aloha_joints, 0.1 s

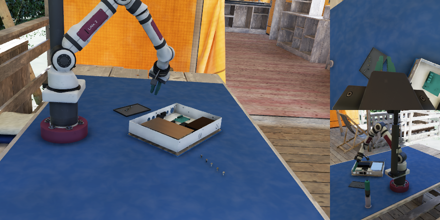R joints -20 37 108 41 52 -103, 339 268 104, -12 56 -82, 89 -30 -34, 10. Camera 283 -1167 557, 7 93 -35, 100 -5 8
[-0.341, 0.639, 1.881, 0.712, 0.906, -1.792, 0.12]

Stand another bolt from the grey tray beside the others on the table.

[-0.418, 0.633, 1.917, 0.714, 0.865, -1.954, 0.12]
